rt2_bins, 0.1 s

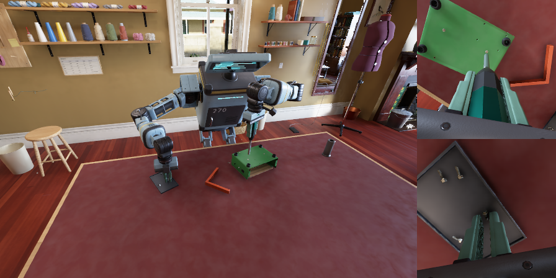R 505 -435 16, 2 0 -100, -1 100 0, 10. L 523 -9 244, -1 0 -100, 48 -88 -1, 31. Base. Camera 1260 -399 688, -84 20 -51, 23 97 0

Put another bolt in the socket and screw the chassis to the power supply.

0 128 129 128 128 128 128 231 128 128 129 128 128 128 220 128 128 128
